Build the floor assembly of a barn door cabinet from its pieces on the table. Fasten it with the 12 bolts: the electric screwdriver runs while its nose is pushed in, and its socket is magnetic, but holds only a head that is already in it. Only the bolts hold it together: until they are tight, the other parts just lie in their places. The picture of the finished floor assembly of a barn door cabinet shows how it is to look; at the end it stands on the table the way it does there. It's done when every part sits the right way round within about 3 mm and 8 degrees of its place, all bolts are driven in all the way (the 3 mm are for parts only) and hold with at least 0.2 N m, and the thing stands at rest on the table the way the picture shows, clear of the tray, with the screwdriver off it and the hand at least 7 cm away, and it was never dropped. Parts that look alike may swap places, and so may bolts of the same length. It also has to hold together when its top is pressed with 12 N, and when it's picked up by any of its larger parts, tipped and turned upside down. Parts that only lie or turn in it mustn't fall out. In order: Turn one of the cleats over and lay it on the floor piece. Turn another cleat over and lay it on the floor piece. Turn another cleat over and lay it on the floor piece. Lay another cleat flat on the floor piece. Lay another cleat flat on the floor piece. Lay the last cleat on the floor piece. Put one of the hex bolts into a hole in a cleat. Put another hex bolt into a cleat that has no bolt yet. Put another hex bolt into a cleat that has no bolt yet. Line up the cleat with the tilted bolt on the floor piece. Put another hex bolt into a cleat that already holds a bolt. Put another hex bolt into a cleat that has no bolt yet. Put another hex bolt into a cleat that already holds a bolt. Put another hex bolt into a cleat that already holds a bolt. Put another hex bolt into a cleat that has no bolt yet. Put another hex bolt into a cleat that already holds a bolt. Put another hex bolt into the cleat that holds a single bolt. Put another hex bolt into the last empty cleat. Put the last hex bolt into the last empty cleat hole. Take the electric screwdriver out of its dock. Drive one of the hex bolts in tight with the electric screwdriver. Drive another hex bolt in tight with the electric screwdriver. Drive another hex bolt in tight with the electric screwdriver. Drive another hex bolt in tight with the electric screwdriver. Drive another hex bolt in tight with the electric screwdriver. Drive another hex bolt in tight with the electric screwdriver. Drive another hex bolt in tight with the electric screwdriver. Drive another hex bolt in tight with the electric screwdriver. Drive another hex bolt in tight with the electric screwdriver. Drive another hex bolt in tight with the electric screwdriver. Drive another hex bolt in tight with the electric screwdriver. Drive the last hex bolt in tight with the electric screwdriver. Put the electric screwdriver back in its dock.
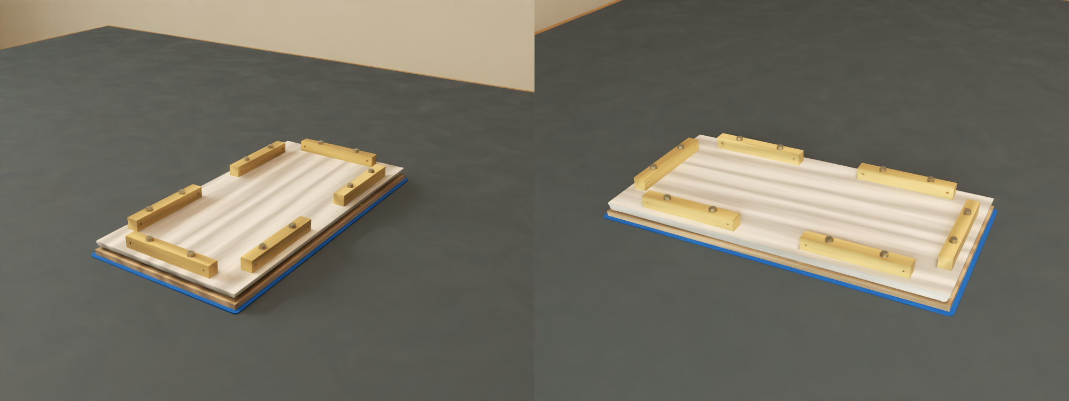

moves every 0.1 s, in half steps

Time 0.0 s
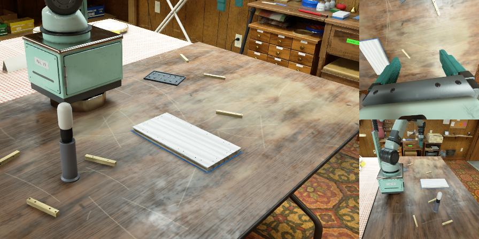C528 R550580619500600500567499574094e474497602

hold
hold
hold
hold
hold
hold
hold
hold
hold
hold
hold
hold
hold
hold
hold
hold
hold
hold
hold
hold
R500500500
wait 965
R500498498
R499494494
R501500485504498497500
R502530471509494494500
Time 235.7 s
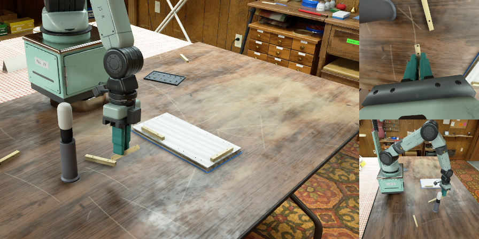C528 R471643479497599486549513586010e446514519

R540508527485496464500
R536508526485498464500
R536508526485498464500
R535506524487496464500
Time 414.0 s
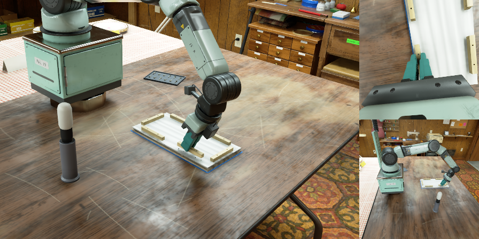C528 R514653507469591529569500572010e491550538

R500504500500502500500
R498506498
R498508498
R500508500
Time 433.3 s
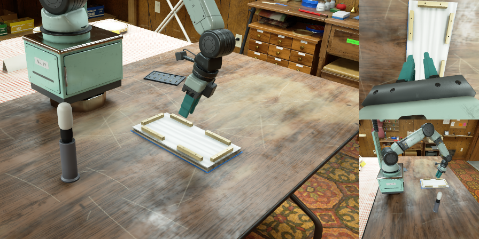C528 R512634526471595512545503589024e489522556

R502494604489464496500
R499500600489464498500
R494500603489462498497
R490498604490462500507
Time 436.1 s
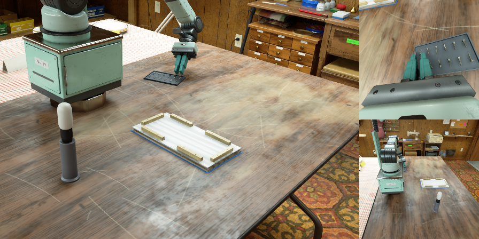C528 R509654650478564426409514539011e477559656

R500512500500500500500
R500502500
hold
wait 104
R500500498
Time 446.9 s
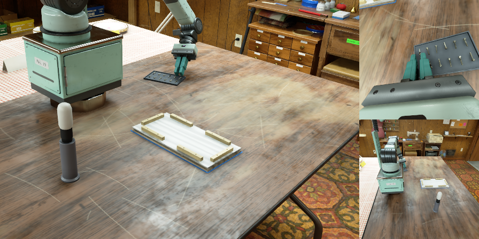C528 R509654650478564426409514539011e478560656

R496502491
R492504481
R489506474
R488506472
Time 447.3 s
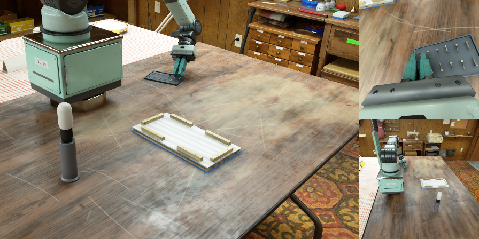C528 R508655647478564426409514539011e478558655

R489508478500498500500
R493512485
R499514494
R502512498
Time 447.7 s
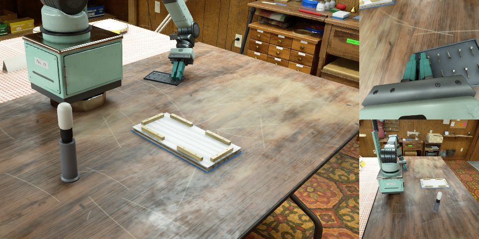C528 R507658643479564426409514538011e478557655

hold
R500504500
R500504500500500500489
hold
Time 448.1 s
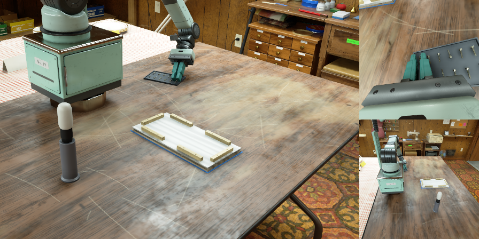C528 R507658643479563426409514538011e478558655

hold
hold
hold
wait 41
R500498498
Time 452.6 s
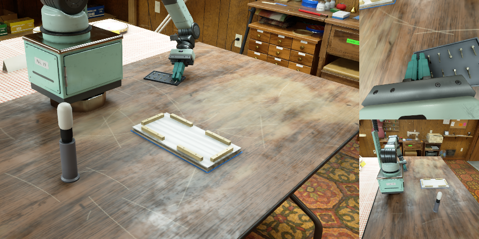C528 R507658643479563425409515538006e478558655

R502478498
R501454496501502496500
R502432491502506487500
R506422478502510479500
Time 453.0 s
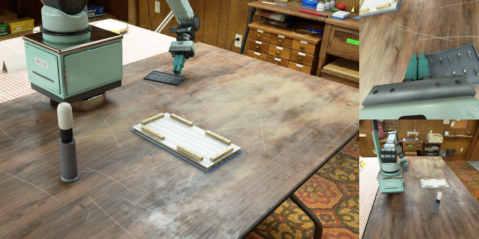C528 R507648642481565427411520541006e477549654

R510424457504514471500
R514436438504516467500
R521452418506518466500
R525468408506518466500e487436474
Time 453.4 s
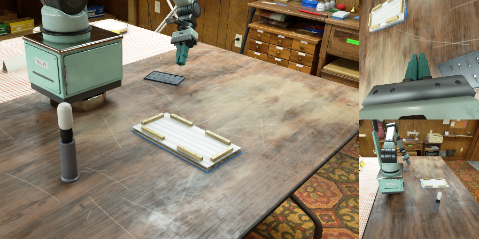C528 R511636628488572431423537552006e473530649

R524484406508518466500
R521494410508518466500
R521502402508520466500
R520506404508520466500
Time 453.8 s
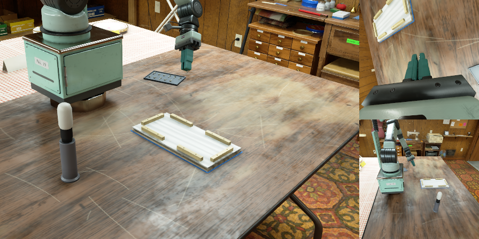C528 R516635608497577436442551564006e473521644

R523504408510520466500
R525504409510520467500
R527508407512520469500
R526510405512520469500
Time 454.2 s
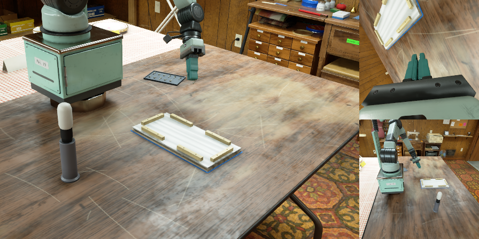C528 R521636588507582443465556575006e476519639

R524510404512522469500
R522508404512522469500
R523508402512522469500
R524508404514522469500
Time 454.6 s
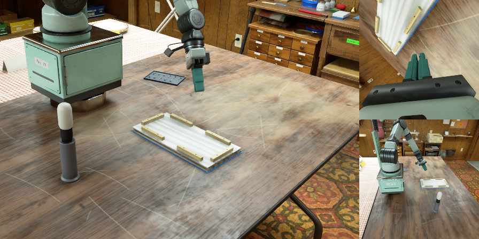C528 R526638568517584448490554584006e482521632

R522508406515522471500
R519508402517522472500
R520510404517522472500
R519510402517522470500
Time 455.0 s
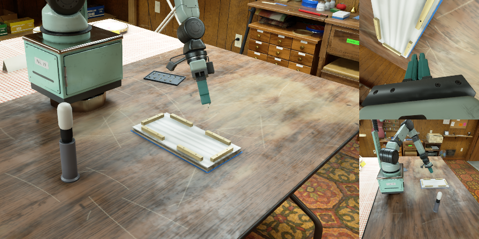C528 R531640548526585455514543589006e491522615

R522510404517522472500
R524510404519522474500
R527510407521522473500
R528510405521522473500
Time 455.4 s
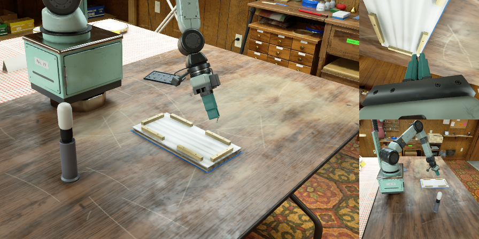C528 R536642528536585462536525590006e495522590

R527514407520520476500
R524520414518518478500
R518528427515516483500
R514532446512510487500
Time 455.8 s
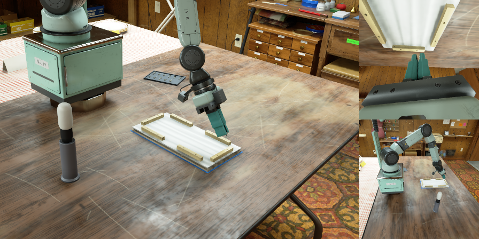C528 R540646513542584466548510587006e494525565

R509532472
R504528489
R502516500
hold
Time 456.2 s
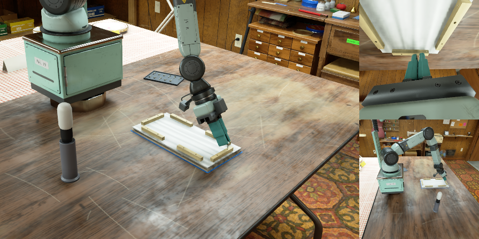C528 R541651509544584468550507586006e494530559

hold
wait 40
R498502502
R498504502
R498506502
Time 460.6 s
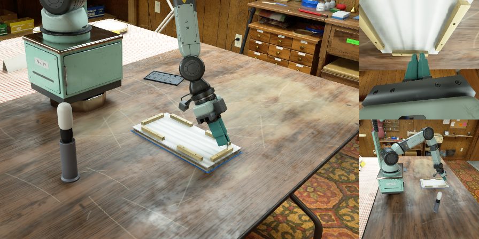C528 R541652509544584468550507586006e494530559

R500506500
hold
R500502500
R500502500
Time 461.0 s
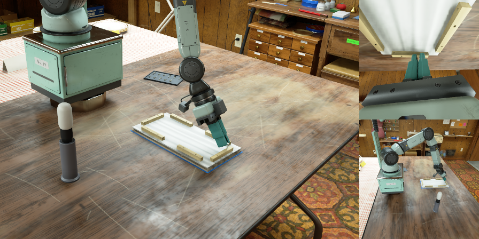C528 R541653509544584468550507586006e495531559

hold
R500502498
hold
R502504500
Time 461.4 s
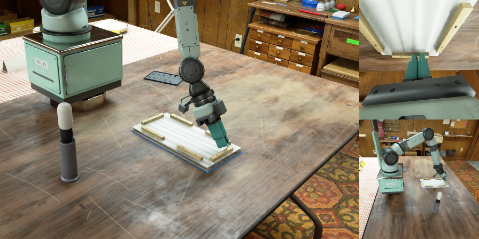C528 R541653509544584468550507586006e495531559

R502506500
R500508500
R500508500500500498515
R500506500500500498508
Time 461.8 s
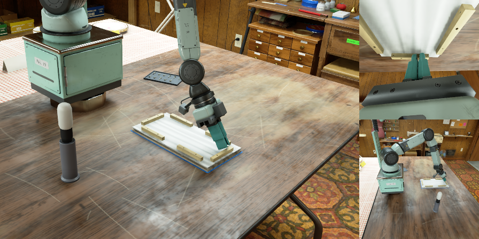C528 R541654509544584468550507586006e496532559

hold
hold
hold
hold
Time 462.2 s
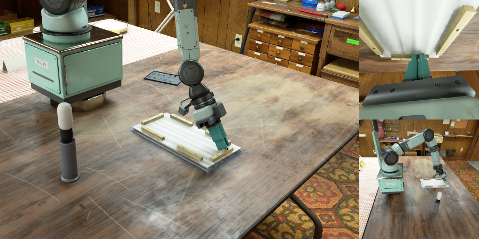C528 R541655509545583468550507586007e496533559

hold
hold
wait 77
R500498500
R500482502
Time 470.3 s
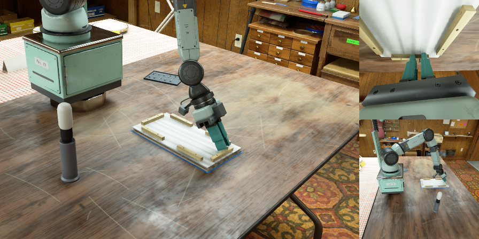C528 R541654509545583468550507586014e496533559

R501462504
R501442514501494504500
R499428527502488508500
R493432548504478511500
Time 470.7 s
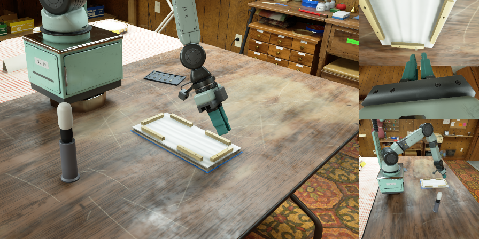C528 R541642513544585471545508589014e491522560

R485440570505470513500
R479458588505466513500
R477474600506464511500
R474488607508462511500
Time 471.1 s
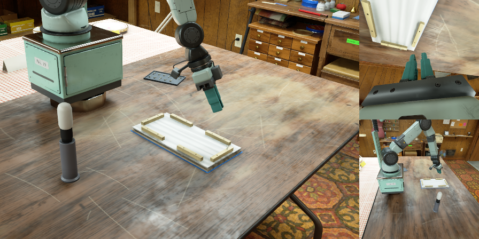C528 R536634532542590485521507597014e481509560

R472496607506462511500
R471500610506462509500
R471500612508462509503
R471500603509464506500
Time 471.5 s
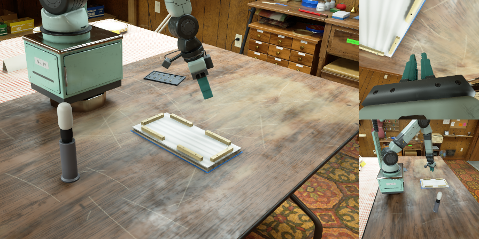C528 R530634554538593499494503600014e478504562

R471500602509464504500e493490507
R469502602509462502500
R468502604509462502495
R467500602508462500500
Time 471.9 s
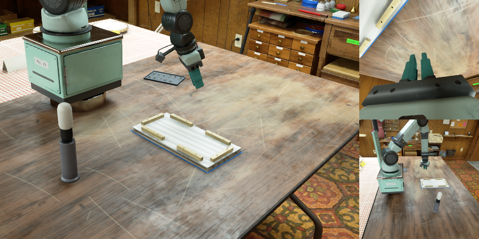C528 R524634575534593514468498595012e477502565

R468498598508464498496
R467498602510462498500
R468498604511462496500
R466502609511464496500
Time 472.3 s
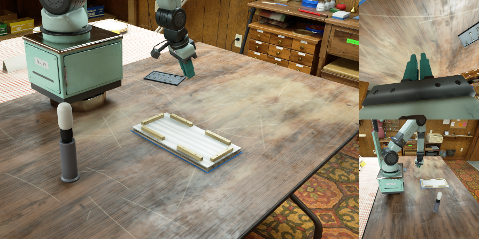C528 R518633594531591527446493584011e478501570

R469504610511464494500
R472502605511464492500
R471500602511464492500e516508550
R473502603510464490500
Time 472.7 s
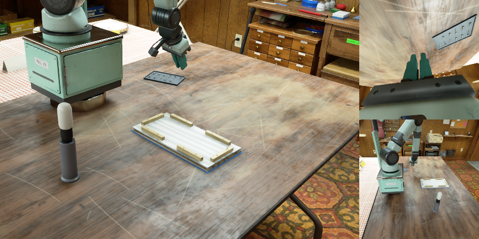C528 R511634619526587543424491564011e481503581

R475506603512466489500
R475516601514466487500
R474530597513466485500
R477548582513468485500
